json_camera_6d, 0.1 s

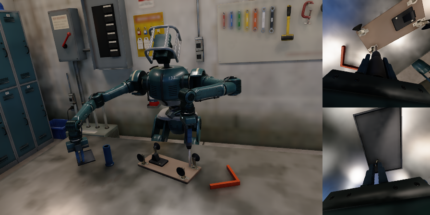R -451 294 1318, 10 94 32, 89 -23 40, 11. L 128 144 1113, 7 95 32, -17 -30 94, 35. Base. Camera 677, -10 -94 -32
{"right": {"position": [-0.451, 0.294, 1.318], "rotation": [-0.447, -0.248, 0.859, 0.889, -0.228, 0.397], "gripper": 0.011}, "left": {"position": [0.128, 0.144, 1.113], "rotation": [-0.984, 0.116, -0.137, -0.166, -0.302, 0.939], "gripper": 0.035}, "base": [0.000, 0.000, 0.000]}

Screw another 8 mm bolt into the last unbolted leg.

{"right": {"position": [-0.451, 0.289, 1.316], "rotation": [-0.447, -0.248, 0.859, 0.889, -0.228, 0.397], "gripper": 0.011}, "left": {"position": [0.128, 0.144, 1.113], "rotation": [-0.984, 0.117, -0.136, -0.165, -0.298, 0.940], "gripper": 0.000}, "base": [0.000, 0.000, 0.000]}
